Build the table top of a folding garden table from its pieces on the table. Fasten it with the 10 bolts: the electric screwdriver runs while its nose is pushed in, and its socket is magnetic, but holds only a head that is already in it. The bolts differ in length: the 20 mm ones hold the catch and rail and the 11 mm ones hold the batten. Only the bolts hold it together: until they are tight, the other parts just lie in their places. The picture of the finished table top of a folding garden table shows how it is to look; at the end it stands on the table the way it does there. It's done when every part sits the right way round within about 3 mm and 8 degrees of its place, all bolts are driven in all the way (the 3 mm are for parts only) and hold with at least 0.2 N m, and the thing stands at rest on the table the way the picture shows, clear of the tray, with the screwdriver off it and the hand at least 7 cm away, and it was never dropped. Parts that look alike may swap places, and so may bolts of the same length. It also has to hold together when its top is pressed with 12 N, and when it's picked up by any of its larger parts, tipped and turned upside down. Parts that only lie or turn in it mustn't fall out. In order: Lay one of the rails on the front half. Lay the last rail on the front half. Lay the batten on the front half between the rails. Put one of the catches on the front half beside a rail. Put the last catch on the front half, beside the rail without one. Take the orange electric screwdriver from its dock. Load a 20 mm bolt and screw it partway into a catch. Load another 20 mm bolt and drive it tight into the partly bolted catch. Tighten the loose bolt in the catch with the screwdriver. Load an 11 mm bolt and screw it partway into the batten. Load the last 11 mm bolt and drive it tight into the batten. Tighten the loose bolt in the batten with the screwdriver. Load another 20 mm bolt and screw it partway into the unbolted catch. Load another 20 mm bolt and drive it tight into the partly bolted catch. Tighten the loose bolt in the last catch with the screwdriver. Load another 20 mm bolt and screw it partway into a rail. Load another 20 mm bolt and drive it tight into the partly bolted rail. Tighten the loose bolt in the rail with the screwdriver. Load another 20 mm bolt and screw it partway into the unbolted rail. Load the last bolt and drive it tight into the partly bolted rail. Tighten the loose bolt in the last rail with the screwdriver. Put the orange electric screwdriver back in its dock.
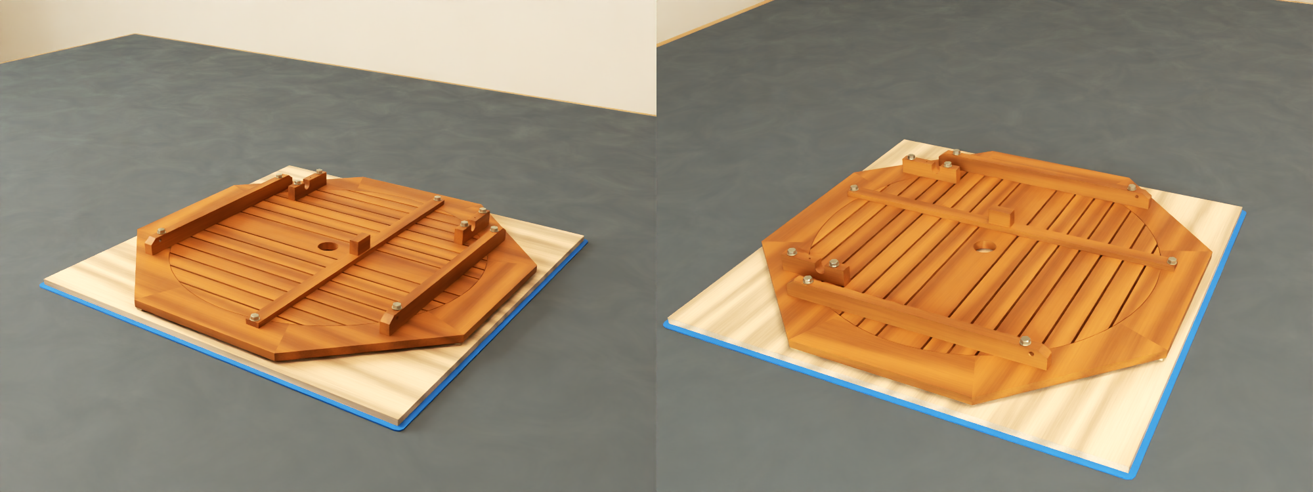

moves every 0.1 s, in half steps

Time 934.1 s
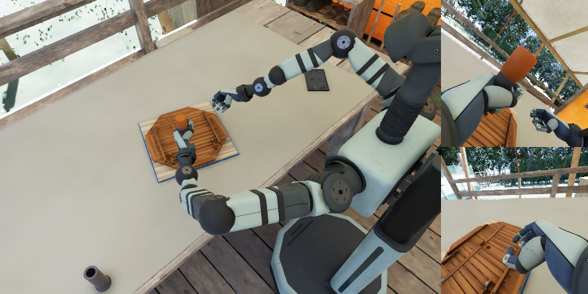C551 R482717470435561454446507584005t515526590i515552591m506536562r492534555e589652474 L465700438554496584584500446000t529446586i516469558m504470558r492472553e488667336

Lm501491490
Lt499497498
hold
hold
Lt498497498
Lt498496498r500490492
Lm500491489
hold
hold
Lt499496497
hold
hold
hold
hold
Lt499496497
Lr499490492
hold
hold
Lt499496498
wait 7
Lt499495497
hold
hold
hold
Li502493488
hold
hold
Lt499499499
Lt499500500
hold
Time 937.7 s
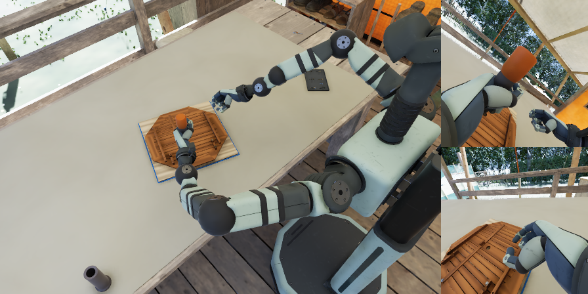C551 R482717470435561454446507584005t515526590i515552591m506536562r492534555e589652474 L465699438554495584584500445000t529447586i517469558m505470558r492473553e488667335

Lm500491488
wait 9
Li501492488m501491489
hold
hold
hold
Lm500491489
Lt499497499
hold
Lt499497498
hold
Lt499496497
hold
hold
hold
hold
hold
Lt499496498i501492489
hold
hold
hold
Lt498496497m500491489
hold
hold
hold
hold
hold
hold
Li502493488
hold
Lt499496498m500491490
Lt500498499
Lt500499500
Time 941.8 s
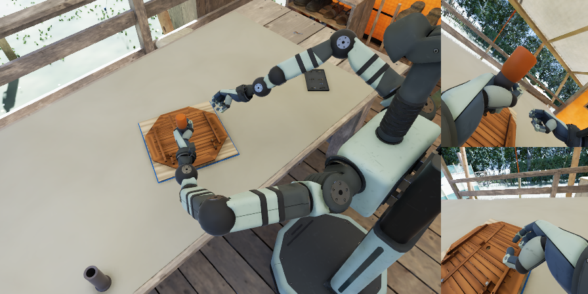C551 R482717470435561454446507584005t515526590i515552591m506536562r492534555e589652474 L465699438554495584584500445000t529445586i517469559m505470558r492473553e488667335

hold
Lt499499500
Lt499499499
hold
Lm500491489
Li501492488
hold
hold
Lt499498499
hold
Lt499497499
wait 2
Lt499497498
hold
R506498501500498500500t500502500i500499500 Lt498496498
R511500505502496500500m500500499r500500499 Lt498496498
R525502511506492501500m500500498r500500498
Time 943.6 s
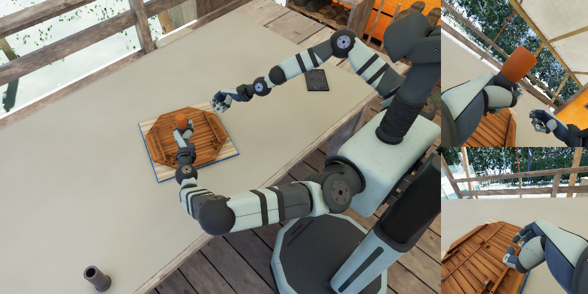C551 R483718471436561453445506583004t515527590i515552591m506536562r492534555e589652475 L465699438554495584584500445000t529446586i517469559m504470558r492473553e488667335

R538502519510486501500m499500500r500500501 Lt499496497
R551504529512478502500r500500501
R562506536516472502500m500500501
R568508539518470502500t500499500
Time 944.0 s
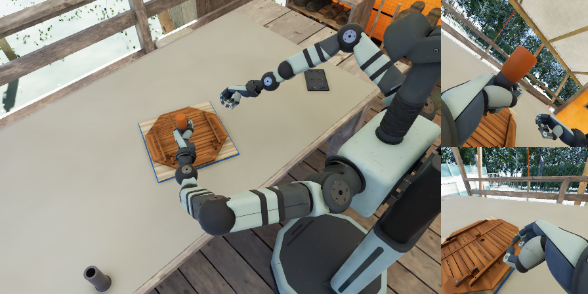C551 R491719475442564450435500576003t515528590i515552591m505536562r492534555e597651481 L465699438554495584584500445000t529446586i517469559m504470558r492473553e488667335

R570508539518468500500
R570510539518466500500 Lt498496497
R569510541518466500500
R571508543518466500500
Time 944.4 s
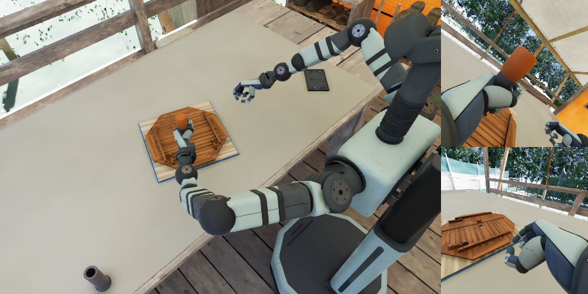C551 R506722484454571447419490558004t515527590i515552591m505536562r492534555e608651487 L465699438554496584584500445000t529445585i517469559m504470558r492473553e488667335

R573506544520466503500 Lt499496498
R575508542520468503500
R575510542518468500500
R575510542518466500500
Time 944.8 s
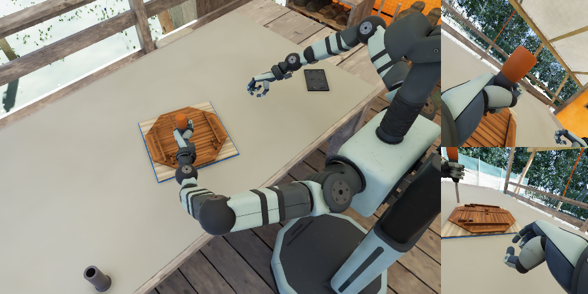C551 R522724493466578448408482534004t515527590i515552591m505536562r492534555e616652492 L465699438554496584584500445000t529445586i517469559m504470558r492473553e488667335

R577510542518466500500
R577510542518468500500
R574508540520468503500 Lt499495497
R574508540520466503500
